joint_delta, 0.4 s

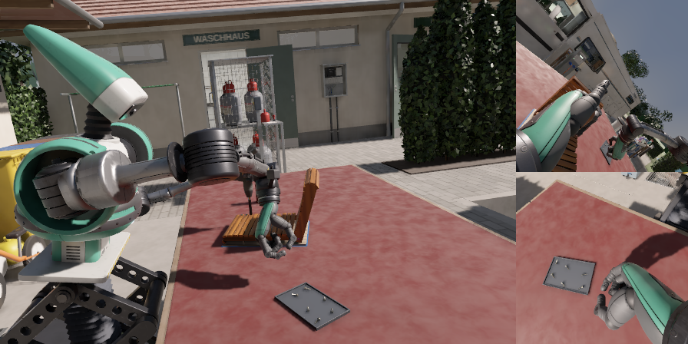R joints 112 18 -113 91 93 -98 -112, 516 -125 74, 56 -37 -74, -83 -29 -48, 0, tips 18 36 106, 18 59 108, 7 44 74, -10 40 66, -21 39 60. L joints -3 40 19 115 131 -51 11, 462 229 223, -1 -100 8, -99 0 -12, 0, tips 67 -95 79, 22 -46 80, 5 -43 79, -11 -36 74, -28 -43 75. Torso joints 177. Base. Camera 361 -936 481, 11 97 -22, 99 -14 -9

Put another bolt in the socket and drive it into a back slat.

R485529477454554422218500t500500500i500500500m500500500r500500500l500500500 L501495498497504499499501t498499500i500500497m500500496r500500495l500500498 T499 B500500500
